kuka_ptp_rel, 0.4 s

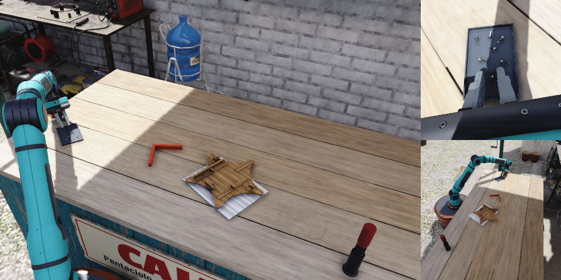R joints -43 35 74 -15 110 -21, 667 487 794, -31 -60 -74, -89 45 0, 20. Base. Camera -267 -667 1732, 73 32 -61, 41 -91 2

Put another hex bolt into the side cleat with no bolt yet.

PTP_REL {A1 -0.07, A2 -0.06, A3 0.33, A4 -0.30, A5 -0.28, A6 -0.02}
GRIP(11.1)
